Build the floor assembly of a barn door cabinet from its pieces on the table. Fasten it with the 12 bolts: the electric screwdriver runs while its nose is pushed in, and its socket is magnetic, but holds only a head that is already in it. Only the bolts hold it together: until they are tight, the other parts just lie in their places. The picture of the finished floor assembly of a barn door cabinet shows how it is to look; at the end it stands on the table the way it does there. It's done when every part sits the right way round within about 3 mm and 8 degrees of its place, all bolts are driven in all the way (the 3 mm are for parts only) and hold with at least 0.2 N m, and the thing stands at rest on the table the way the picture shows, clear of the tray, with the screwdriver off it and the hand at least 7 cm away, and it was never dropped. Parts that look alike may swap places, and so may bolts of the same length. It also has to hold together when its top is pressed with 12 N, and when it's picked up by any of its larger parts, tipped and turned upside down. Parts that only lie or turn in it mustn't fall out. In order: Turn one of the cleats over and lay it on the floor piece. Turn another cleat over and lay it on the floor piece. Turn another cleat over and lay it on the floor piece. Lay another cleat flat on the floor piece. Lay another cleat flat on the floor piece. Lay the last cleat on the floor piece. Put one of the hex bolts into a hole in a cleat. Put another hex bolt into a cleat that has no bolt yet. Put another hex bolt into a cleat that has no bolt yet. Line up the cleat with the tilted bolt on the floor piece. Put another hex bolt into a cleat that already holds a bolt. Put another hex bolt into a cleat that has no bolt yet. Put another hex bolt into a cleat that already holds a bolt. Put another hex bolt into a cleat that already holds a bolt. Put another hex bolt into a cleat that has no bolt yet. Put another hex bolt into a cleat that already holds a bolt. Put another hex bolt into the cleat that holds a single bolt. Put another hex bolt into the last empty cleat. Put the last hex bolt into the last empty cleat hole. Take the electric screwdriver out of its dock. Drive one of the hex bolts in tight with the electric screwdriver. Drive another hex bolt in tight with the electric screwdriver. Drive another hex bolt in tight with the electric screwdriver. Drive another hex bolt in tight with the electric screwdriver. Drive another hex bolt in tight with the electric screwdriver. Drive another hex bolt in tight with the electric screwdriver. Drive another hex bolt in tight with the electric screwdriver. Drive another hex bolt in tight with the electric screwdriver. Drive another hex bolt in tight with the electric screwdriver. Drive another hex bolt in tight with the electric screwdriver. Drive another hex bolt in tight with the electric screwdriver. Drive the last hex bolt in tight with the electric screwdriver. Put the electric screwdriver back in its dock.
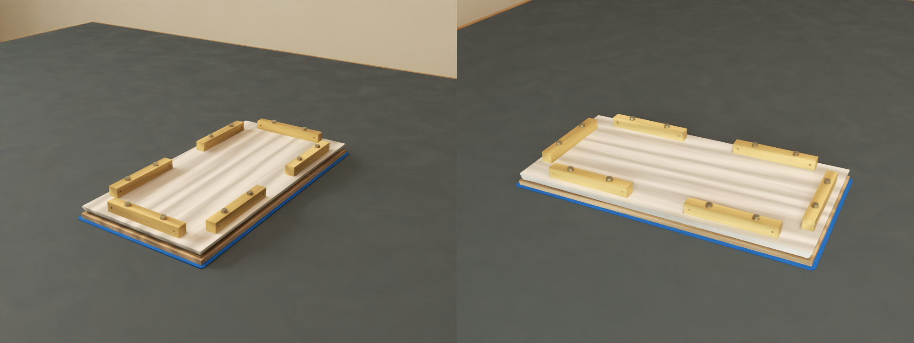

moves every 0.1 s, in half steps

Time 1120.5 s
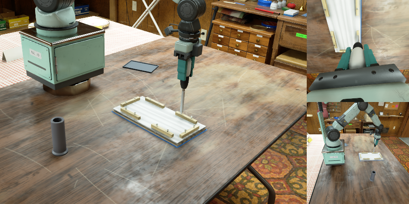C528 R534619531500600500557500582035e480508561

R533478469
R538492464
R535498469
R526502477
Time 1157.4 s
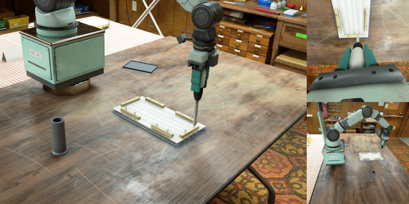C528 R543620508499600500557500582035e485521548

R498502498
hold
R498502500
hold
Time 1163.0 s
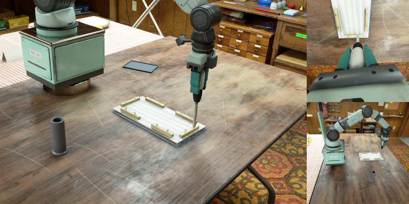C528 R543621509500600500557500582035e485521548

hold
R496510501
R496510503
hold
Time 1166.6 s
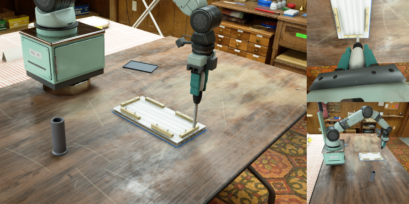C528 R543622508500600500557500582035e485522548

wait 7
R498506500
R500498500
R500488498
R499474494
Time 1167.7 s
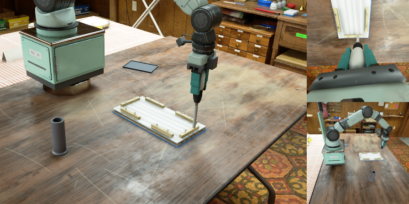C528 R543622508500600500557500582035e485522548

R493462485
R481472467
R471488455
R471498457
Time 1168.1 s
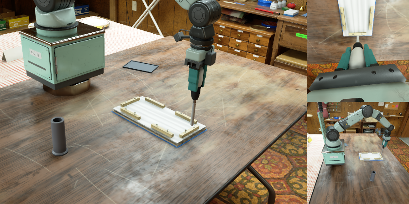C528 R539617502499600500557500582035e482520545

R480500471
R491502487
hold
hold
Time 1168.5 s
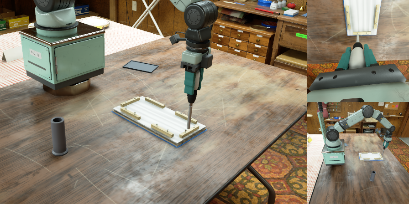C528 R537617499499600500557500582035e481520543

hold
hold
hold
hold
hold
hold
R500498498
hold
R500498500
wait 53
R498500502
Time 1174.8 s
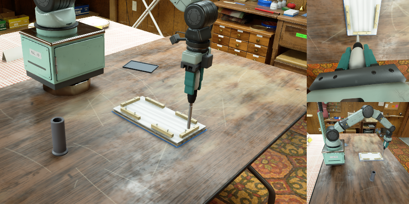C528 R537617499499600500557500582035e481520543

R493504505
R492506510
R493504507
R497504505
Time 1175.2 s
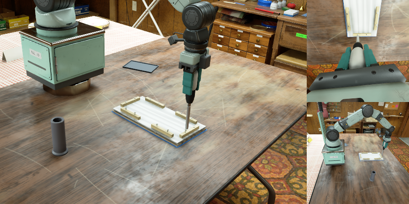C528 R536618500500600500557500582035e480519544

R498504502
R498504502
R500502500
R500502500
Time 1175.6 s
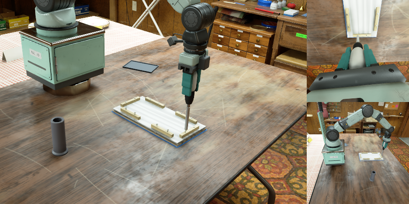C528 R535619500500600500557500582035e480519544

R498504498
hold
R496506499
hold
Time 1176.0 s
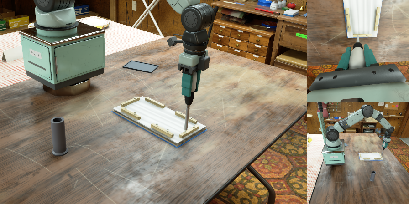C528 R535619500499600500557500582035e480520544

R498506500
R498508500
hold
R498508500
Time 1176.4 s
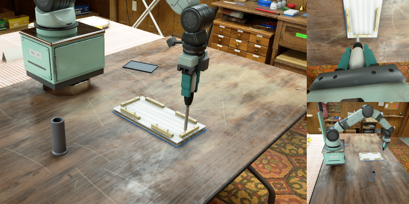C528 R535620500500600501557500582035e480520544

R498508502
hold
hold
hold
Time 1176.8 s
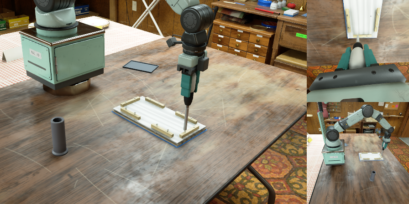C528 R535620501499600500557500582035e480519544

hold
hold
hold
hold
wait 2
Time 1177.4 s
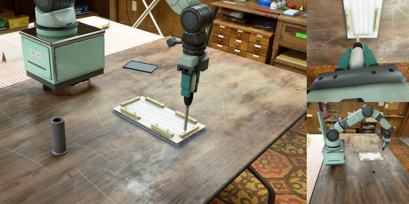C528 R535620501499600500557500582035e480519544

hold
hold
hold
hold
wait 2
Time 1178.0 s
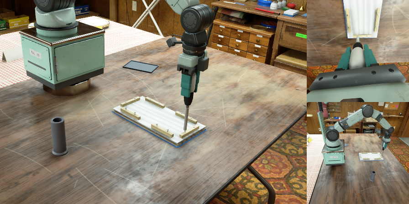C528 R535620501499600500557500582035e480519544

R500506500
R502504498
hold
R502502498
hold
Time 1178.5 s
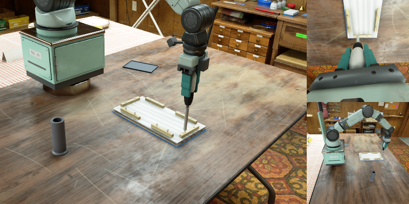C528 R535620500499600501557500582035e481520544

R502500498
R502500498
R501500496
R501498496
hold
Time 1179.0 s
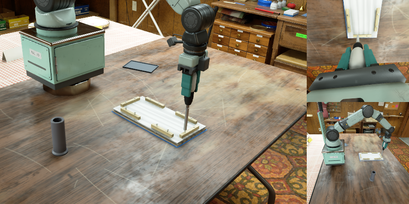C528 R535619500499600501557500582035e480520543

R502496498
R500498500
R500500500
R500502500
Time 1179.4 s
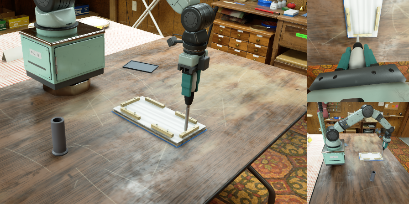C528 R535619500500600500557500582035e480519544

hold
R500500500
hold
hold
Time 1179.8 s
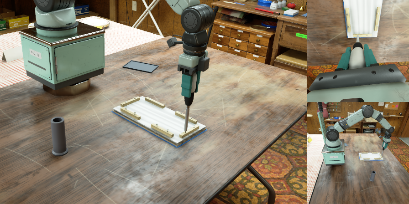C528 R535620500500600500557500582035e480520543

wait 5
R500498500498500500500
hold
hold
hold
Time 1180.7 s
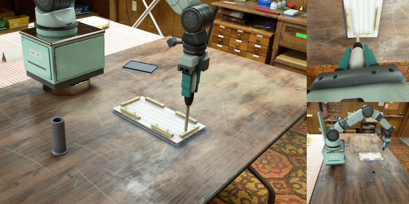C528 R535620500500600500557500582035e480520544

hold
hold
hold
hold
hold
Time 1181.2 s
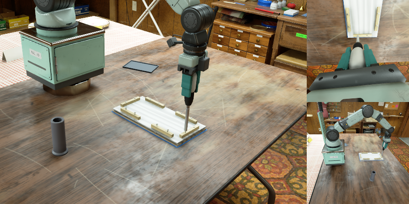C528 R535620500500600500557500582035e480520544

hold
hold
hold
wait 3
R498500500
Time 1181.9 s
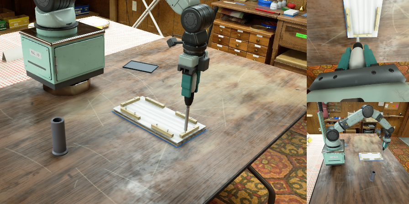C528 R535620500500600500557500582035e480520544

R498502500
R498502500
R498504502
hold
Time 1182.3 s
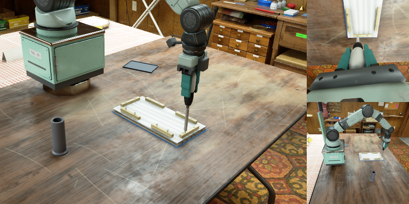C528 R535620500500600500557500582035e480519544

hold
hold
R498506500
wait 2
R498504500
hold
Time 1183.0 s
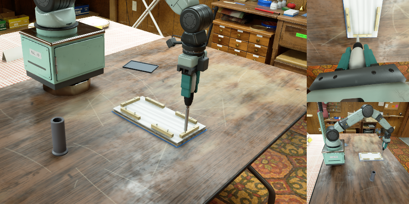C528 R535620500500600500557500582035e480519544

hold
hold
hold
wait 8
R498508500
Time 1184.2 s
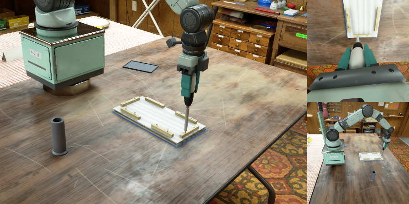C528 R535620500500600500557500582035e480519544

R498510500
R498512502
hold
R498510502
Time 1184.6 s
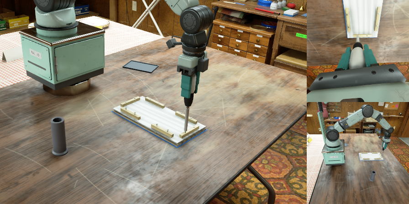C528 R535621500500600499557501582035e481519544

hold
hold
R498510500
hold
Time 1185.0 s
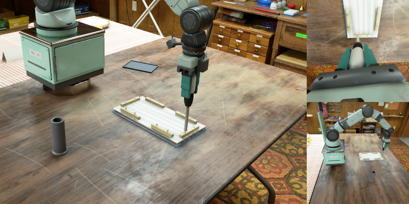C528 R535621500500600500557500582035e481520544

hold
hold
hold
hold
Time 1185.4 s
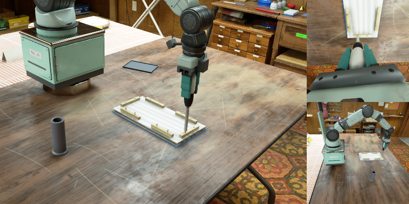C528 R535621500500600500557500582035e481520544

R498510500
hold
hold
R498510502
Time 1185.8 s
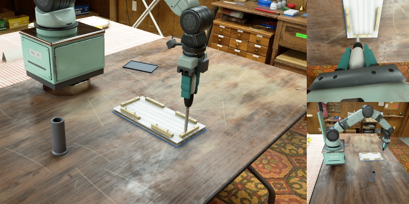C528 R535621500500600500557500582035e481520544

hold
hold
hold
hold
